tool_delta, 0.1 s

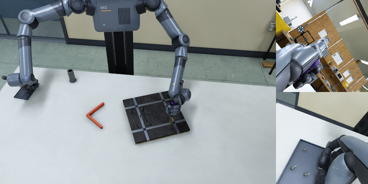R -692 1074 1040, -22 97 5, 38 4 92, 2, tips 17 33 108, 25 60 109, 6 44 75, -13 41 66. L 124 904 756, -92 -22 -32, -36 20 91, 0, tips 70 -93 79, 25 -47 84, 6 -36 73, -13 -38 73. Base. Camera 1087, 0 73 69, 100 0 0

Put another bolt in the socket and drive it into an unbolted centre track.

R499504502500500500501t500499500i500500500m500500500r500500499 L494501496501501498500t497498500i500501498m500499495r500500496 B500500500
